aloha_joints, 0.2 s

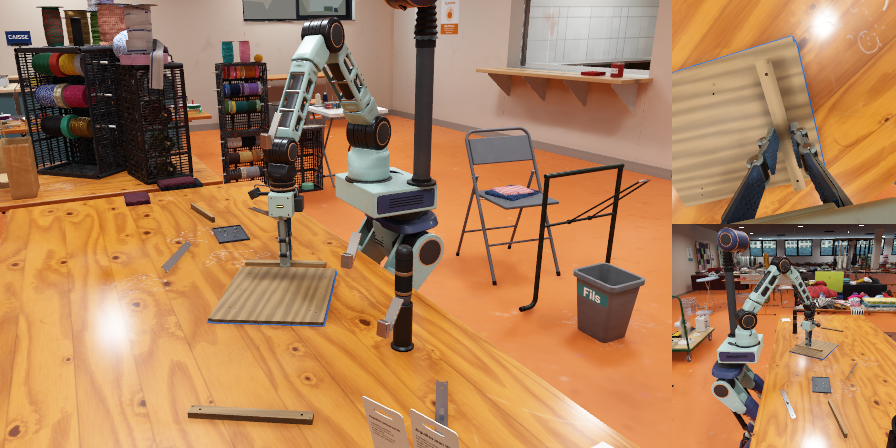R joints -28 33 7 112 -6 36 70, 405 253 60, 0 0 -100, -50 -86 0, 20. Torso joints 305. Base. Camera 873 1614 620, -39 -87 -31, -91 42 -2
[-0.495, 0.568, 0.120, 1.957, -0.113, 0.627, 1.215, 0.14, 0.305, 0.000, 0.000, 0.000]

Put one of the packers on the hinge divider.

[-0.498, 0.591, 0.121, 1.964, -0.115, 0.591, 1.212, 0.00, 0.305, 0.000, 0.000, 0.000]
